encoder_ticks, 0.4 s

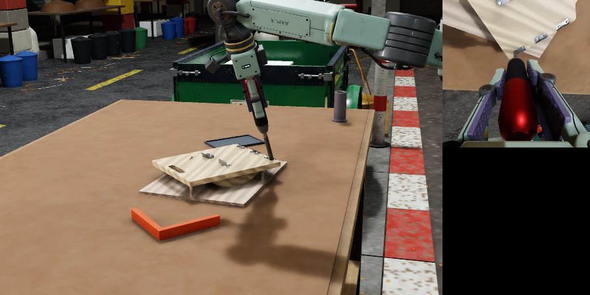R joints -71 102 82 84 57 103 -36, 682 188 185, -17 -32 -93, 33 -91 25, 29. Torso joints 612. Base. Camera 386 1511 483, 27 -92 -28, -96 -27 -2
1237,3211,2982,3004,2701,3223,1635,29,612,0,0,2048

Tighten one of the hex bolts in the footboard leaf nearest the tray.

1211,3280,2952,3136,2741,3170,1544,15,613,0,0,2048
